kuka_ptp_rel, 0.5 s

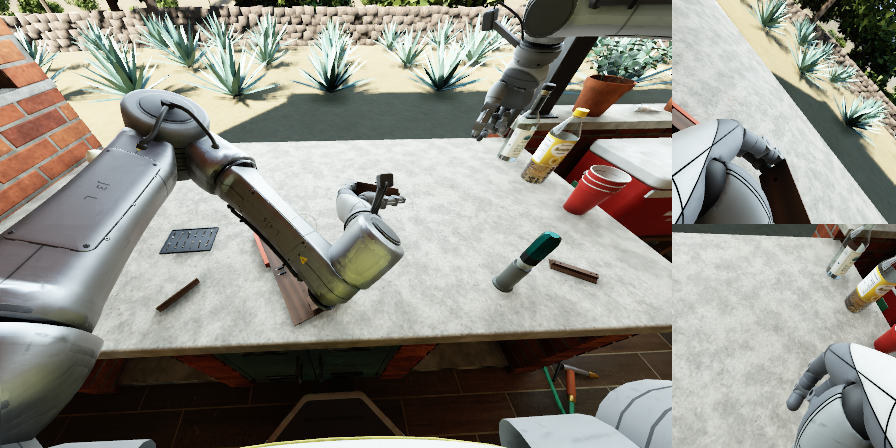R joints 111 81 -93 107 104 -86 97, 608 -339 319, -22 38 -90, 60 -67 -43, 30, tips 14 19 123, 16 83 123, 7 47 80, -11 44 71. L joints 96 24 -98 135 24 -111 -141, 530 -112 234, 68 -67 -30, -62 -74 25, 99, tips 9 7 134, 26 -109 136, 6 -108 136, -11 -47 60. Torso joints 607. Base. Camera 136 -6 547, 69 -3 -72, -4 -100 0

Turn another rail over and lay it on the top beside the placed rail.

R: PTP_REL {A1 -0.13, A2 4.44, A3 -3.25, A4 7.75, A5 -19.67, A6 1.50, A7 -3.30}
R: GRIP(30.0)
L: PTP_REL {A1 12.32, A2 1.30, A3 2.25, A4 0.69, A5 32.23, A6 9.18, A7 5.47}
L: GRIP(83.9)
SET_torso({t1 -3.2})
